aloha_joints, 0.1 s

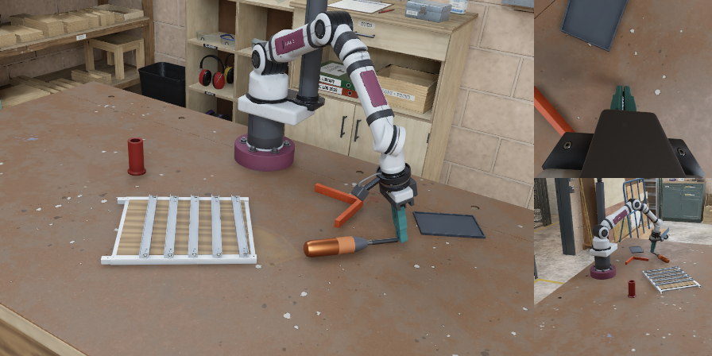R joints -60 57 75 8 55 -108, 197 476 30, -22 20 -96, 67 74 0, 2. Camera 1260 738 690, -77 -44 -46, -52 85 6
[-1.041, 0.998, 1.305, 0.147, 0.959, -1.888, 0.02]

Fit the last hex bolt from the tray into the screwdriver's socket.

[-1.043, 1.004, 1.290, 0.133, 0.961, -1.870, 0.01]
